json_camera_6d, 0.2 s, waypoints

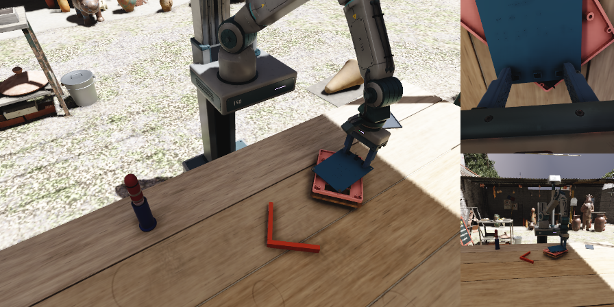R 386 8 863, 2 72 69, -53 -58 62, 65. Base. Camera 688, -2 -72 -69
{"arm": {"position": [0.386, 0.008, 0.863], "rotation": [-0.851, 0.374, -0.369, -0.525, -0.581, 0.622], "gripper": 0.065}, "base": [0.000, 0.000, 0.000]}

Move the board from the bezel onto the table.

{"arm": {"position": [0.390, 0.011, 0.865], "rotation": [-0.871, 0.350, -0.345, -0.491, -0.611, 0.621], "gripper": 0.054}, "base": [0.000, 0.000, 0.002]}
